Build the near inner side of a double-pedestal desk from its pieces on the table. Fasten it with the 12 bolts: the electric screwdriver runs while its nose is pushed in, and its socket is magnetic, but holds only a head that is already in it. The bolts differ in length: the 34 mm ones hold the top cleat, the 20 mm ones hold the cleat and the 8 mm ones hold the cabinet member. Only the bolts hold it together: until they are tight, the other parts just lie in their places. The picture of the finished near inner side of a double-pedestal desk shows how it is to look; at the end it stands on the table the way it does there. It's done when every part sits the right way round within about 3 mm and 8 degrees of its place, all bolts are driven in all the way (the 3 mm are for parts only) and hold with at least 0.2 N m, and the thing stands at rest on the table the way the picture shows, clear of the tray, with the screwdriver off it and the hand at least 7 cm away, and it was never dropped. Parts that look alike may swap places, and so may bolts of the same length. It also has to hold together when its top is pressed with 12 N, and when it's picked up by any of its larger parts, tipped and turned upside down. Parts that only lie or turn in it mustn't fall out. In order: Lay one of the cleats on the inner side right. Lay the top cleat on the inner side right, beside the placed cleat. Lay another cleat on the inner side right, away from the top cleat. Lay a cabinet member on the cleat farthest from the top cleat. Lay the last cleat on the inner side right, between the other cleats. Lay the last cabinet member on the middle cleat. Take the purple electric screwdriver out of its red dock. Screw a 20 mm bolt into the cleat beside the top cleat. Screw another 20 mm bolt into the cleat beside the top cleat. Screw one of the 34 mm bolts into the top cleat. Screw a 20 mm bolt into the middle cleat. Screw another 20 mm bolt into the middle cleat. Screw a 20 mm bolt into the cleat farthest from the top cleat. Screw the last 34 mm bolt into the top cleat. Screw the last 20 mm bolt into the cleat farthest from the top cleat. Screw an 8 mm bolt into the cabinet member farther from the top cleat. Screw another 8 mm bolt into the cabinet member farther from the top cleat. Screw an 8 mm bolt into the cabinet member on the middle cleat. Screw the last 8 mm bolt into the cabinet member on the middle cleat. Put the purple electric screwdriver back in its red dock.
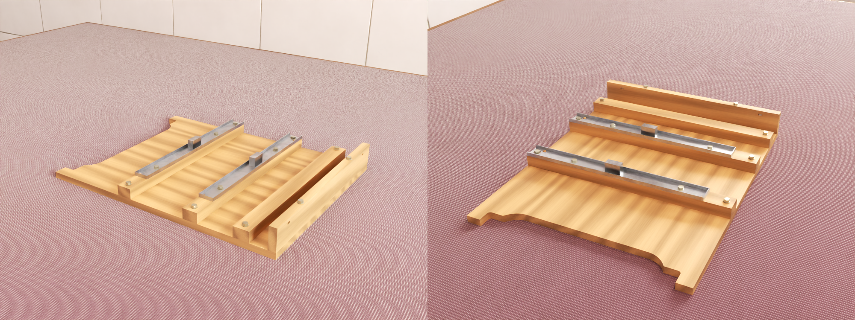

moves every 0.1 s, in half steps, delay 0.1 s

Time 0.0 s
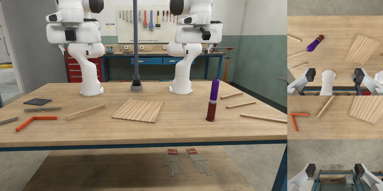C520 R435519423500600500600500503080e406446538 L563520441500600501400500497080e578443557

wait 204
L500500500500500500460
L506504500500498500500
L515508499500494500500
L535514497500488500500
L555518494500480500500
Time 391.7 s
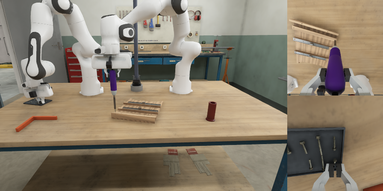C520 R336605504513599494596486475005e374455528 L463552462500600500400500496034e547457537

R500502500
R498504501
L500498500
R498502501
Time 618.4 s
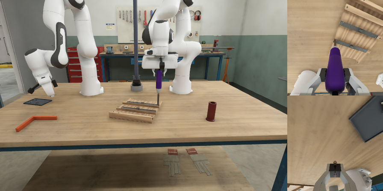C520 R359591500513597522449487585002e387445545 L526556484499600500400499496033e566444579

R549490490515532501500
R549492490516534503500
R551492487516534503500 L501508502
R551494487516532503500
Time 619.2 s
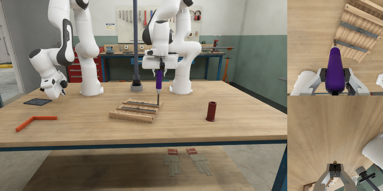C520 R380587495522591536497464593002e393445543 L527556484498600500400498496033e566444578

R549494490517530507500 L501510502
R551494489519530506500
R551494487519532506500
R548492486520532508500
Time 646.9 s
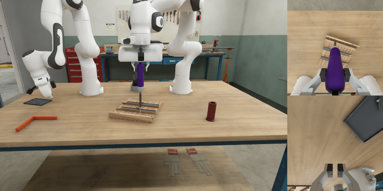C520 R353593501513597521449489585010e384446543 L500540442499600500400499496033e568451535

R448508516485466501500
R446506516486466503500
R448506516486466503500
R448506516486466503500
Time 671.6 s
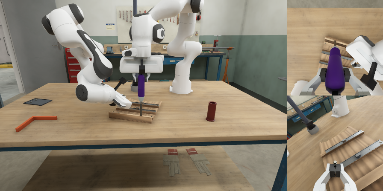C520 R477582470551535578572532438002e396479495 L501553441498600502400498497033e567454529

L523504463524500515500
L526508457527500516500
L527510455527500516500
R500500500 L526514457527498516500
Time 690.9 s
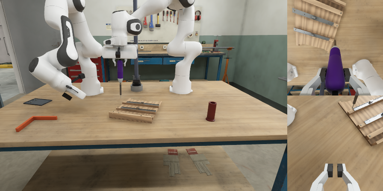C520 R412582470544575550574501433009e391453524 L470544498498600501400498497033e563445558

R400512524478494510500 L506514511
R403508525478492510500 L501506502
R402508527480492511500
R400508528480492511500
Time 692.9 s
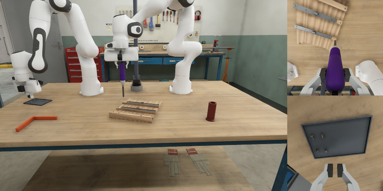C520 R316597507502600500593498464009e368452540 L471547501501600501400501497033e563445558

R487520506
R496512499
hold
hold
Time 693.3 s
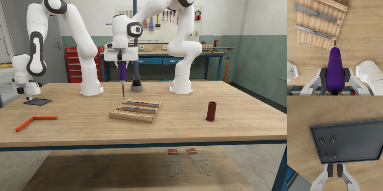C520 R312601509500600498594500465009e363455539 L471547501501600501400501497033e563445558

R500500500
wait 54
R500500500500500500503
R499504498500500500503 L500500500
R499508498500498500503 L500502500
R501514496500498500496 L500506500
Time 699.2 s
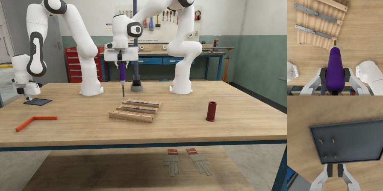C520 R312601509500600498594500465012e363455539 L471547501501600501400501497033e563445558

R499516496500498500500 L499508498
R499516496 L497510499
R499512498 L498510501
R500510500 L498508501
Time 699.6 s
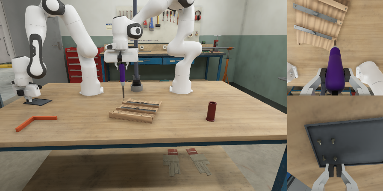C520 R312604508500600498594500466005e360457537 L471549501501600501400501497033e562445556

R501506502 L500508500
L500506500
R501500504 L500504500
R501500504 L500502500
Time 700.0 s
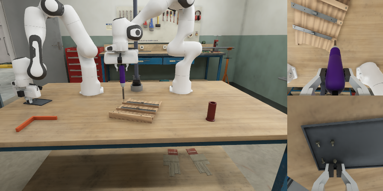C520 R312606509500600498594500466005e359458537 L471551501501600501400501497033e562446554

R501502504
hold
R500504500
R500504500
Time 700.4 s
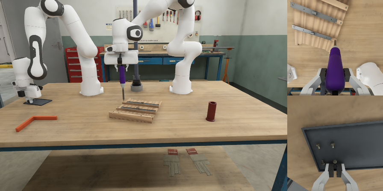C520 R312606509500600498594500466005e359458537 L471552501501600501400501497033e562446554

R501504502
R501502502
R501502502500498500495
hold
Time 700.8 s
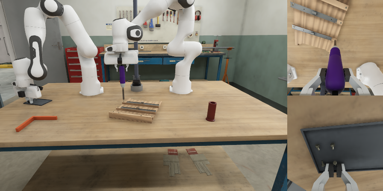C520 R312607509500600498594500466005e358459537 L471552501501600501400501497033e562446554

R500500500500500500500
hold
hold
hold
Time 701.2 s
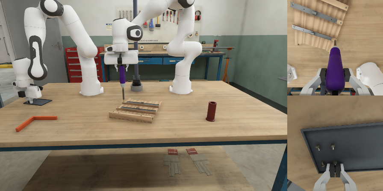C520 R312607510500600498594500467002e358459537 L471552501501600501400501497033e562446554

hold
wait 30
R500498500 L500500500
R500494500 L500502500
R501484497 L500506500
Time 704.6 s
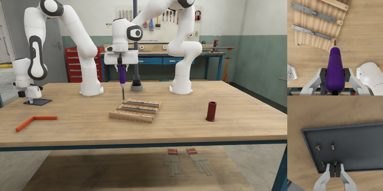C520 R312606510500600498594500467002e359459537 L471552501501600501400501497033e562446554

R502474495500502500500 L500508500
R513466487499506496500 L500512500
R527464480500510494500 L500512500
R546464467501514489500 L500510500
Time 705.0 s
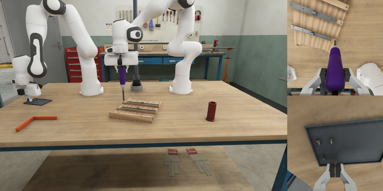C520 R314602508500600498594499465002e363456539 L471554501501600501400501497033e562446552

R564466453502520487500 L500508500
R575470447502524482500 L500510500
R581472447502524482500
R585476452502524480500 L502508499
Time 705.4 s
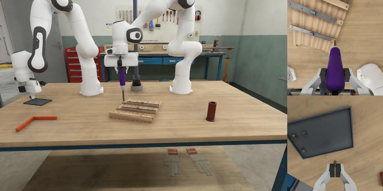C520 R326595500509600498587491452002e372451540 L471555501501600501400501497033e562447551

R589482453502524480500
R593486456504524480500
R595488455506522481500 L501508502
R595486457506520481500
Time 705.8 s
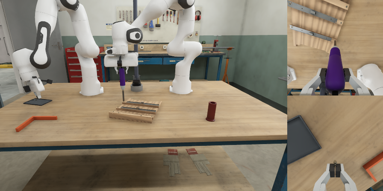C520 R347590489523597497573481435002e382447541 L471555501501600501400501497033e562447550

R596486461506520479500
R596486465506522479500 L502508499
R597486467506520481500
R597488469508518480500
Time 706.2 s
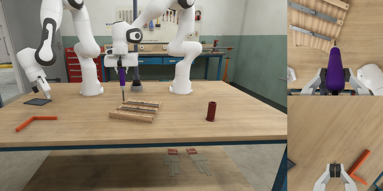C520 R364588482534594497560476424002e387447541 L471555501502600500400502497033e562447550

R599488468508518480500 L503508501
R598490471510518480500
R596492471510518480500
R597492475509518478500 L502508499
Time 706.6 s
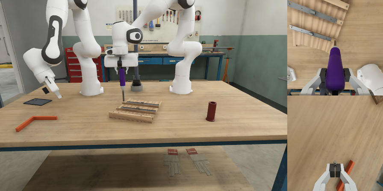C520 R387585475547588497544474414002e392446539 L471556501501600500400501497033e562447550

R602488478512518479500
R603486480512516479500
R602488482512514479500 L502508499
R599488487514514478500 L502510499
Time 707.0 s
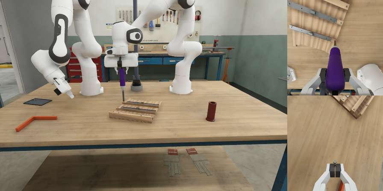C520 R406583471558582498530476408002e395446538 L471556501501600501400501497033e562447550

R600488491514514480500
R604490494516514480500
R604494496516514480500
R604496494516512478500
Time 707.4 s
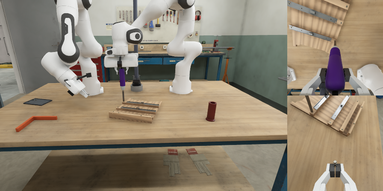C520 R427581469568573499517483403002e398447536 L471556501501600501400501497033e562447550

R606494494516510478500e497514467
R596492497516510480500 L502510499
R583488501516510484500
R558490503513506487500
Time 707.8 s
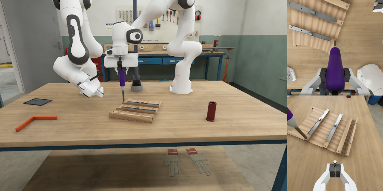C520 R451579468579561502506495400002e399450529 L471556500501600501400501497033e562447549

R539492502508504491500
R519496500504502494500
hold
hold
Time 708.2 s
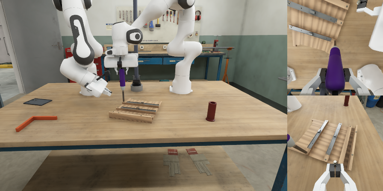C520 R458578468582557503503500400002e399450528 L471556500501600501400501497033e562447549

R498500501 L500510500
hold
R500500500 L502510499
hold
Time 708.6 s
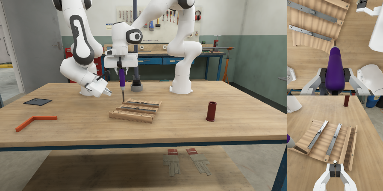C520 R458577468582556503503500400002e399450528 L471556500502600501400502497033e561447549

hold
L503510501
hold
hold
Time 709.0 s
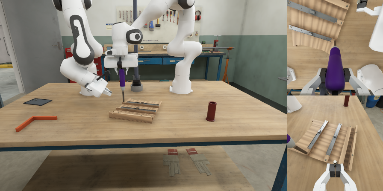C520 R458577468582557503503500400002e399450528 L471557500501600501400502497033e561447549

hold
hold
hold
hold
